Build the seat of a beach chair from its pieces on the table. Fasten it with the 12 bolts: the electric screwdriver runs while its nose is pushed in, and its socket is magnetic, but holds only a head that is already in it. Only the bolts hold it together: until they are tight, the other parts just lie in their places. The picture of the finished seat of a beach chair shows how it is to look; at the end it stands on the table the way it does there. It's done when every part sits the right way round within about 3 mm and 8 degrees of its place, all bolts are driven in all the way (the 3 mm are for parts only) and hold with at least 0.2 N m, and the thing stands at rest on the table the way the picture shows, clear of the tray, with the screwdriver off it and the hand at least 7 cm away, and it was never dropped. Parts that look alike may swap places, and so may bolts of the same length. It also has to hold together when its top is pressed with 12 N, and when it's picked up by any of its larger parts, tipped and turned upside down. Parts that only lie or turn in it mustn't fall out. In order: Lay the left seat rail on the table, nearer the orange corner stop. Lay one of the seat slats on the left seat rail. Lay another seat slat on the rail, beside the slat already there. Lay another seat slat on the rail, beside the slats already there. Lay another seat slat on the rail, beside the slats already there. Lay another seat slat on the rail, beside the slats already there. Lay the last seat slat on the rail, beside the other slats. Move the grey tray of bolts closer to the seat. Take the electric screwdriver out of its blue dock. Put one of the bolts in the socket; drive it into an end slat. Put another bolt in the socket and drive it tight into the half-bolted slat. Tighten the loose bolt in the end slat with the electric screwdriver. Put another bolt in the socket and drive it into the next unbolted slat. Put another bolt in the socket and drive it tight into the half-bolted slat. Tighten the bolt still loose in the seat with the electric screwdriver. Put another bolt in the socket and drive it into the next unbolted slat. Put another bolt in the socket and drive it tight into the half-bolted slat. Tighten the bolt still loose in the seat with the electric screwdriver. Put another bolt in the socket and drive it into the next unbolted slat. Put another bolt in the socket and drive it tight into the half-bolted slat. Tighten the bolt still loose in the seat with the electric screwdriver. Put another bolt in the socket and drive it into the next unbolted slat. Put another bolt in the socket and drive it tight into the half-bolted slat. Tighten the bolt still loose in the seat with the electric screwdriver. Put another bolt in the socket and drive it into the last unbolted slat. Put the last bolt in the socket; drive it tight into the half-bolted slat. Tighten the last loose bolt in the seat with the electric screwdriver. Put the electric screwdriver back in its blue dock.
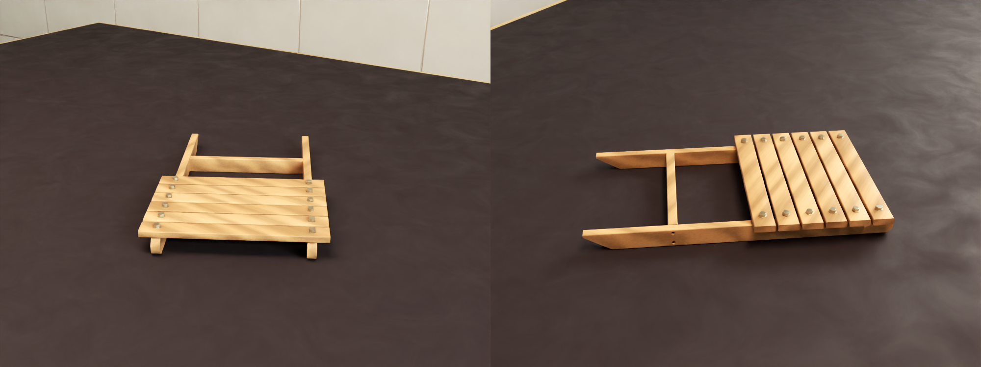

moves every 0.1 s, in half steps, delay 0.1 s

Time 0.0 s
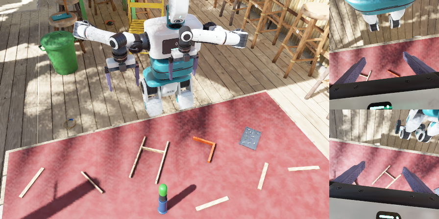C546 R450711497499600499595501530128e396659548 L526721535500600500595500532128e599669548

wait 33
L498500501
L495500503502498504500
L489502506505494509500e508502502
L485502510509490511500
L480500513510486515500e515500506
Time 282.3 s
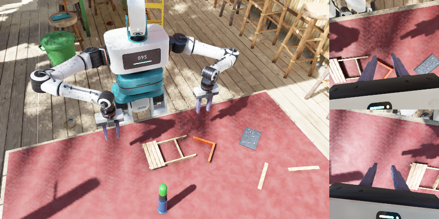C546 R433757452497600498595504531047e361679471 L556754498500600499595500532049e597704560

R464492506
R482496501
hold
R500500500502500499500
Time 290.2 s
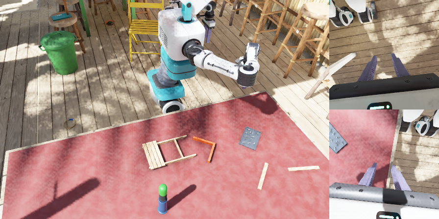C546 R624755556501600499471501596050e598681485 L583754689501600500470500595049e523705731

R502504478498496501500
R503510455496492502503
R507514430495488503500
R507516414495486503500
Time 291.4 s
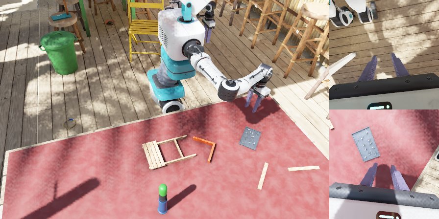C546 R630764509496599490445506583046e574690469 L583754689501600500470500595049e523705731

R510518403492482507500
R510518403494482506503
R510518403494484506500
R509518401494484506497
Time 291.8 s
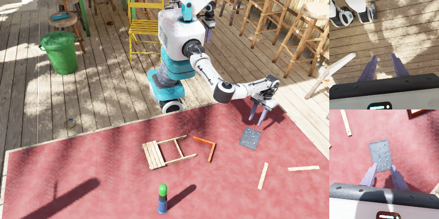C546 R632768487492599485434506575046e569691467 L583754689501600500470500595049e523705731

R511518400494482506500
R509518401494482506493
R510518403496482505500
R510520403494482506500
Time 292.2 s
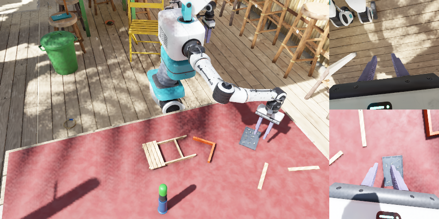C546 R634772465490597480425505565042e569691467 L583754689501600500470500595049e523705731

R510520403494482506500
R511518407495484507500
R510518410495484507503
R510516426496486505500e535496515
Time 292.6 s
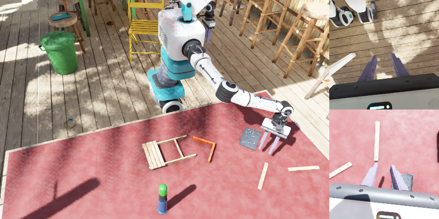C546 R637776444487596476417502555042e574691469 L583754689501600500470500595049e523705731

R506510449496490502500
R504506470
R502504487497498499503
R504500498498500501495
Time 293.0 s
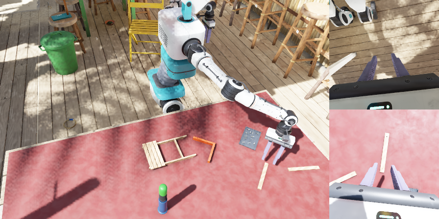C546 R638779432486595473413501549045e580691472 L583754689501600500470500595049e523704731

R503498501500500500500
R501500502
hold
hold
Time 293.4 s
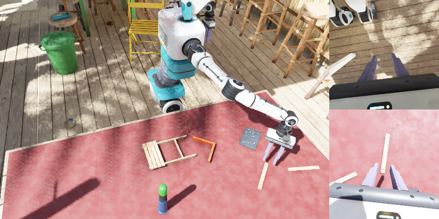C546 R638779431486595473413501548040e581691472 L583754689501600500470500595049e523704731

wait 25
R500504500
R499512498
R498522496
R498536496
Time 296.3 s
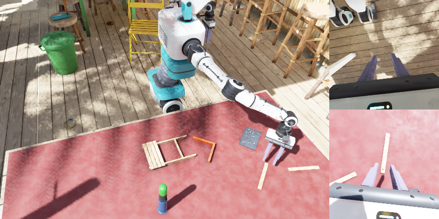C546 R638780431486595473413501548040e581692472 L583754689501600500470500595049e523704731

R498544496
R501542497498500501500
R501536497
R500526500
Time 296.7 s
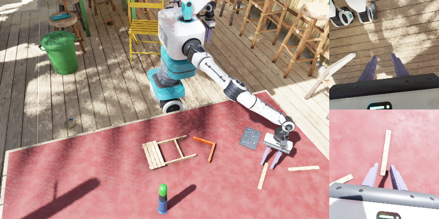C546 R638789430486595472413501548040e585694475 L583754689501600500470500595049e523704731

R500516500
R500508500
hold
hold
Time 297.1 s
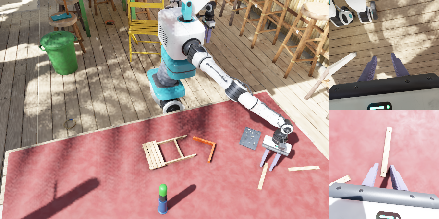C546 R638793430486595472413501549040e586696476 L583754689501600500470500595049e523704731

R500500500500500500460
hold
hold
hold
hold
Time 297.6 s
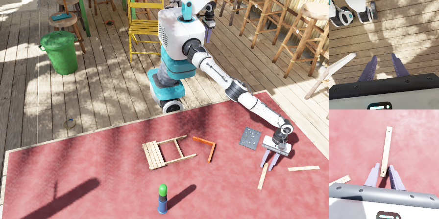C546 R638793430486595472413501548021e586696476 L583754689501600500470500595049e523704731

hold
hold
R504500503
R507500505
R513500507
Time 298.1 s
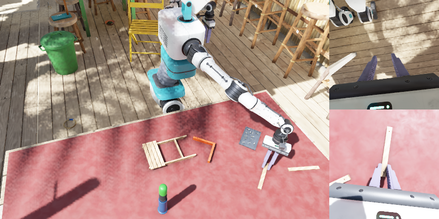C546 R638793431486595472413501548017e587696476 L583754689501600500470500595049e523704731

R516500509
R521500513
R526500518
R532500521
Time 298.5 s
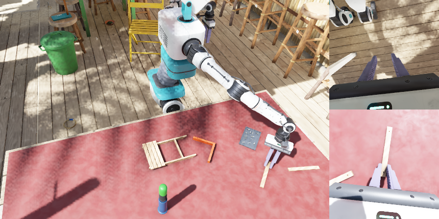C546 R642793433486595472413501549017e590697478 L583754689501600500470500595049e523704731

R532500526
R525500529
R514500533
R501500538
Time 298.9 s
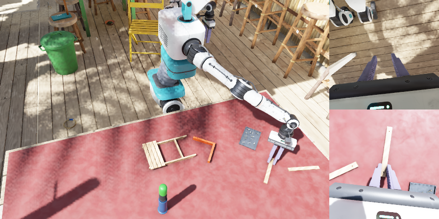C546 R648793440486595472413501548017e594699482 L583754689501600500470500595049e523704731

R492498539
R489498534
R491500525502500499500
R495502516
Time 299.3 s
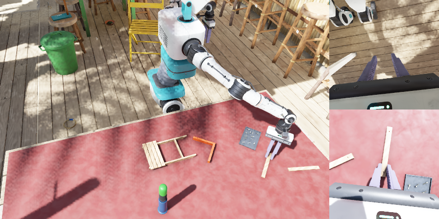C546 R647793447486595472412501548017e591696479 L583754689501600500470500595049e523704731

R498500508500500500523
hold
hold
hold
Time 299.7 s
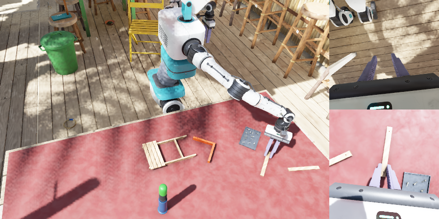C546 R646793449486595472412502548019e590696478 L583754689501600500470500595049e523704731

hold
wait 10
R500494500
R500484500500500500504e499488498
R499470498504500498500
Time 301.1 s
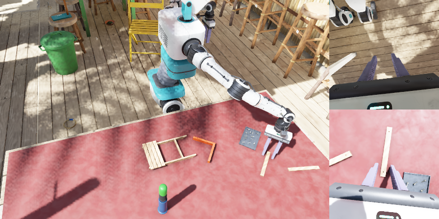C546 R646793449486595472412501548040e589695478 L583754689501600500470500595049e523704731

R496460497507500496506
R492456490518500490500
R488456482530500484504
R487466477533500482500
